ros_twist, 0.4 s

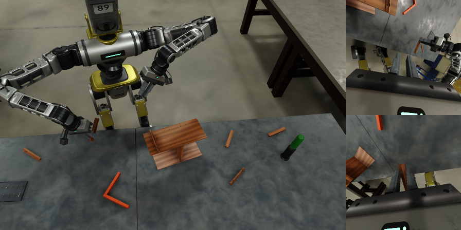R 382 -205 940, 0 37 -93, -45 -83 -33, 17. L 354 71 1101, 9 -58 -81, -3 -81 59, 16. Base. Camera 1083 -108 1880, -57 26 -78, 38 92 3

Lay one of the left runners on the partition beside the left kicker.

right_twist: {linear: {x: 0.001, y: 0.161, z: 0.160}, angular: {x: 0.47, y: -0.27, z: 0.49}}
right_gripper: {position: 0.000}
left_twist: {linear: {x: -0.022, y: -0.133, z: -0.035}, angular: {x: -0.33, y: 0.21, z: -0.08}}
left_gripper: {position: 0.016}
cmd_vel: {linear: {x: 0.000, y: 0.000}, angular: {z: 0.000}}
